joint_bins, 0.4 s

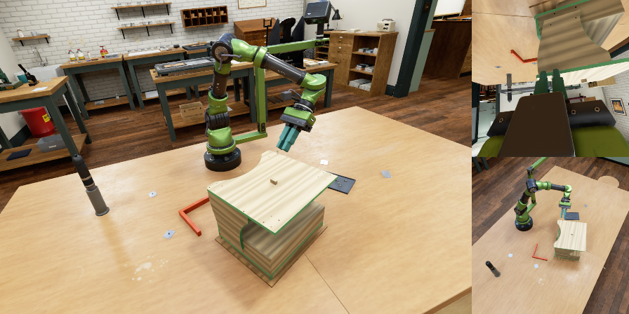R joints -1 22 48 104 -88 111 -80, 347 116 972, 22 -65 -73, 95 32 0, 12. Camera 957 -238 1350, -83 26 -50, 35 93 -9

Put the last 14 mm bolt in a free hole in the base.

115 163 122 89 142 163 175 33
